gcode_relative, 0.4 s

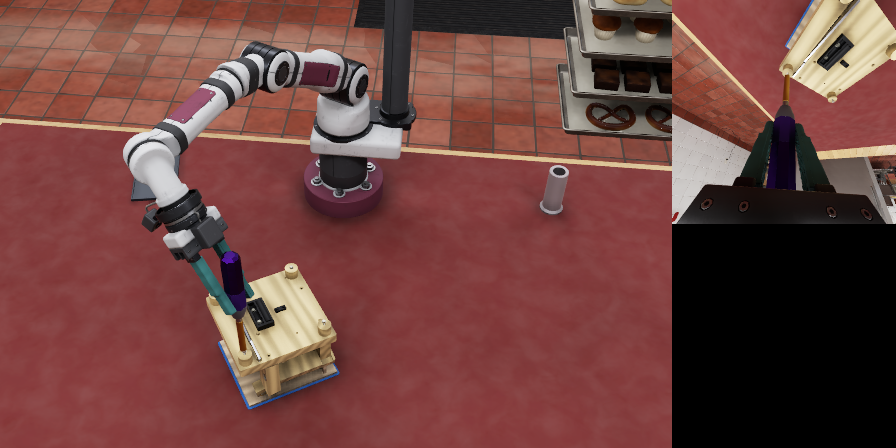R 555 -90 277, 29 50 -82, -86 50 0, 29. Camera 1340 169 1224, -71 -10 -70, -13 99 -1

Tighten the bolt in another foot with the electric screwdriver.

G91 G1 X-0.3 Y0.5 Z-3.7 A0.0 B0.0 C0.0 S0.0
